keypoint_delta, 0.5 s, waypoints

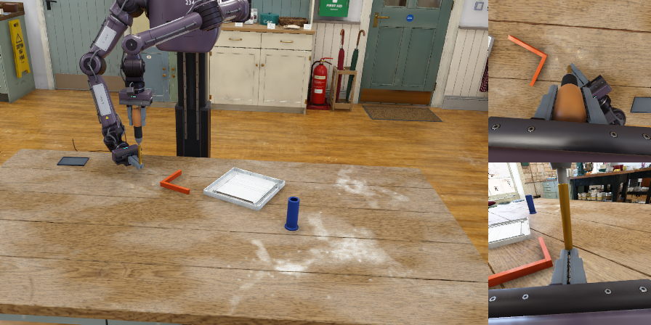R -382 785 1631, 66 14 -74, -75 1 -66, 2. L -375 600 1617, 0 100 0, -100 0 6, 35. Base. Camera 862, 2 42 91, 100 -4 0

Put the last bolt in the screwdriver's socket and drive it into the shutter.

R501500500508499508490499492 L500499500510500500490500501 B500500500
